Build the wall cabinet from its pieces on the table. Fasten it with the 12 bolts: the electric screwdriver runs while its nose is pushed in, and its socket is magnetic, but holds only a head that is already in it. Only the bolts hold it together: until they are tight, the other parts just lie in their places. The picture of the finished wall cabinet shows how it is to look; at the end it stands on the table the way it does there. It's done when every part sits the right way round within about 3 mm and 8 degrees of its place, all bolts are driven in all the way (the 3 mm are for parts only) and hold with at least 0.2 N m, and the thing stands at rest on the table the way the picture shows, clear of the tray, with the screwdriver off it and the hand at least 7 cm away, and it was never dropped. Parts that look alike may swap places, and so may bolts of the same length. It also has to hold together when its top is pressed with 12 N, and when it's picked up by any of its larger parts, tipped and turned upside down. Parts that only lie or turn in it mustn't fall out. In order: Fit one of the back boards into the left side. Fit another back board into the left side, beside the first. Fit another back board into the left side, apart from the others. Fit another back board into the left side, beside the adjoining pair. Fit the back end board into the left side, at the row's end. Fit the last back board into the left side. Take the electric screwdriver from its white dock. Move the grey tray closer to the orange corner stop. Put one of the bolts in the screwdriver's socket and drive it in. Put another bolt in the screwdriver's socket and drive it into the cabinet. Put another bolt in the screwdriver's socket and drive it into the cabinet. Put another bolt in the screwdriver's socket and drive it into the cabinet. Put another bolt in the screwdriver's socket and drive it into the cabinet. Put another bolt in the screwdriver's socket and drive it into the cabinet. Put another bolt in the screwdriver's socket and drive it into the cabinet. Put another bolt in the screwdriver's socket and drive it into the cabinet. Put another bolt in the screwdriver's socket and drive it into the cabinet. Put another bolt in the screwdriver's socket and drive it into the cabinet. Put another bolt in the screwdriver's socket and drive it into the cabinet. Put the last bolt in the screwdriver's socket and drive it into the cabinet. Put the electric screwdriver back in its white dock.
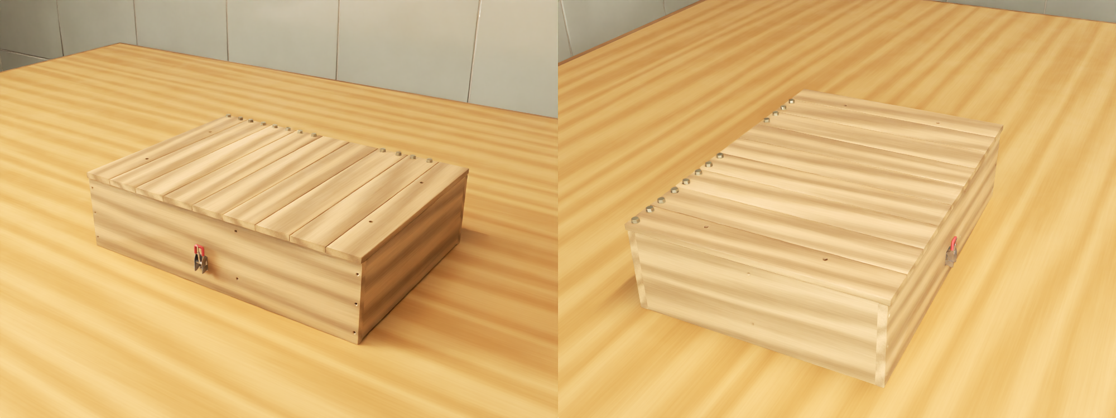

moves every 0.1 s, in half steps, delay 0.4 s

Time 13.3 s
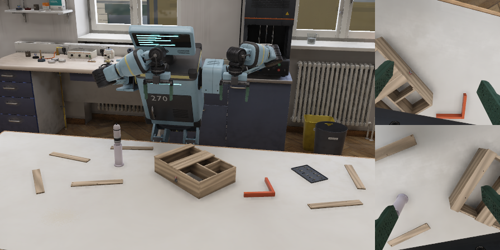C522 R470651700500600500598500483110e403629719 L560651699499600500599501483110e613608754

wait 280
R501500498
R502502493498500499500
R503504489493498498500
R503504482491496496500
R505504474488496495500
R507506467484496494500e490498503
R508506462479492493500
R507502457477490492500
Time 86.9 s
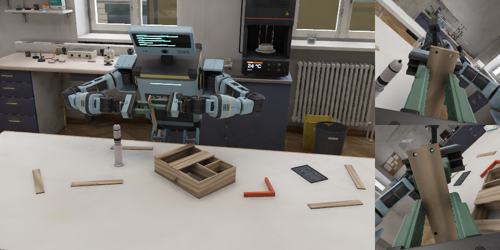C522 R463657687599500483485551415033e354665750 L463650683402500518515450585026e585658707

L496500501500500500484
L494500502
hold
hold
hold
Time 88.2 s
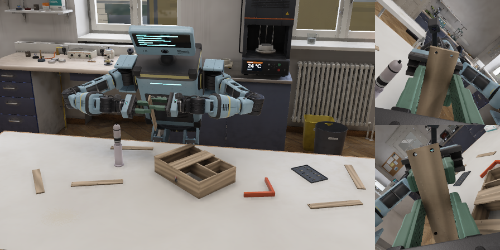C522 R463657687598500483485551415033e354665750 L462650683402500518515450585034e585658707

hold
hold
hold
hold
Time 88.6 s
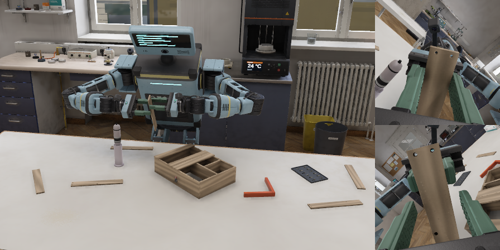C522 R463657687598500483485551415056e354665750 L462650683402500518515450585034e585658707

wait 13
R496500501 L502500499
R488500501 L510500499
R472502506500500506500 L520502497500500494500
R453506509501500518500 L535508490500500477500
R435508514501498533500 L545520477499500459500
R423512523500496554500e465420537 L551542459497498437500e507410502
R414520532501496570514 L552564442497494422500
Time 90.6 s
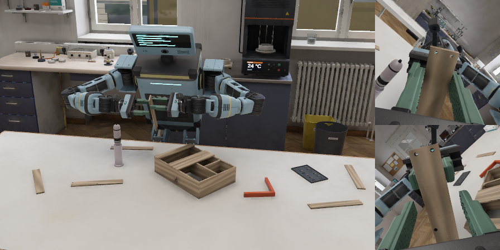C522 R461657687598500483485551415056e353665751 L463650683402501518515449585034e586658707

R403526539502496576500 L554576427498492418500
R398528545502494574500 L555578420497490422500
R396530545503492570500 L556578416496488426500
R397528547504492565500 L557574416495488431500
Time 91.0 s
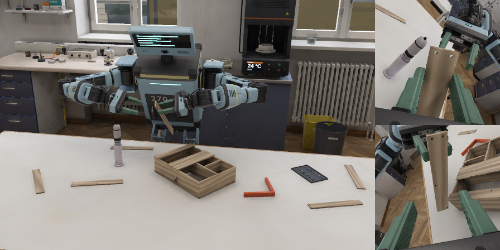C522 R446659691594531484471544415056e347653758 L473657676408536516495449586034e589644708

R399524549503490562500e492468531 L557574416497488437500e420468474
R401522548503488557500 L557572416497488443500
R401520546504486553500 L556570416496488449500
R399518547505486546500 L551570422496488455500
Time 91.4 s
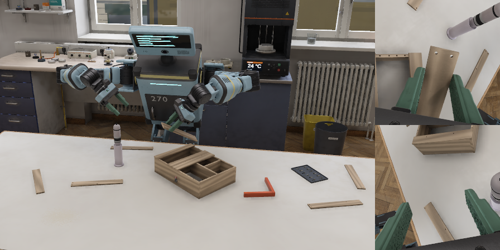C522 R425665701566574489456526414070e342639767 L485673659440580509463462585034e578629704

R401512546505486542500 L541564432494488462500
R403510546504486538500 L531560448495490468500
R408510544505488532500 L519550470496492478500
R419510539505488526500e491504542 L507542488496496487500
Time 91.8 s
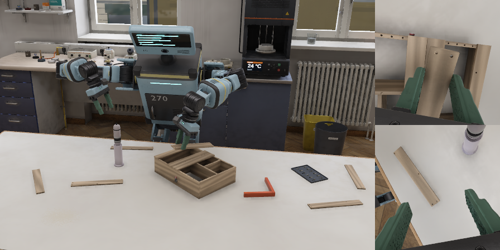C522 R403670712532595494456510411070e340634774 L498688641476597504444483581034e561626699

R443506528503490518500 L499530498498498494500
R469504515503494510500 L498518501
R487504506
hold
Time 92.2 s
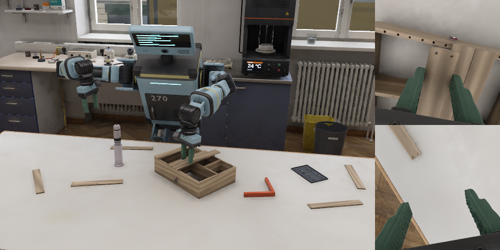C522 R382672721507600499462502408070e337636783 L504700631497600499436498577034e547632696

R500500500501500502500
hold
hold
hold
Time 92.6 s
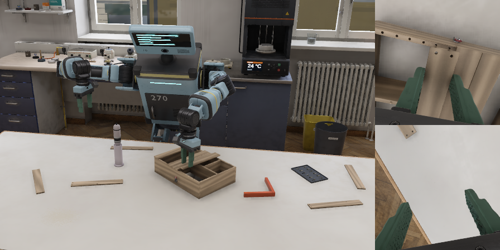C522 R376673724501600500465501406070e336636788 L504703631498600499435500576034e546634695

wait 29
L499504498
L500510494
L500512494
L501510496
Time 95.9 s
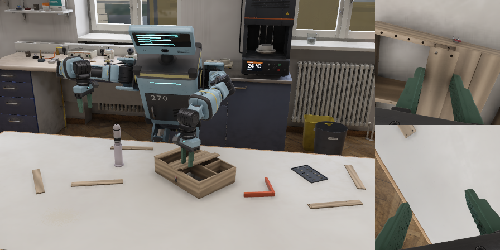C522 R376673724500600501465501406070e337636788 L504703631498600499435499576034e546634695

L502508499
L500508500
L500506500
L499504502
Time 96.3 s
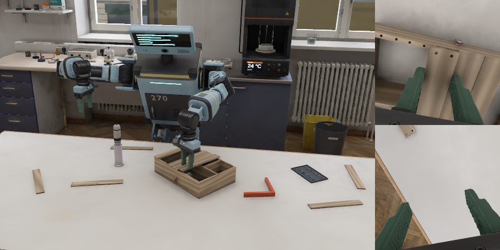C522 R376673724500600501465501406070e337636788 L504705630498600499436499576034e545635695

hold
hold
L500500500500500500514
L500500500500500500510
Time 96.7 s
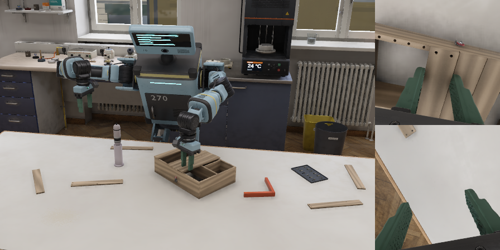C522 R376673724500600501465501406070e337636788 L504706630498600499436500576034e545636695

hold
hold
hold
hold
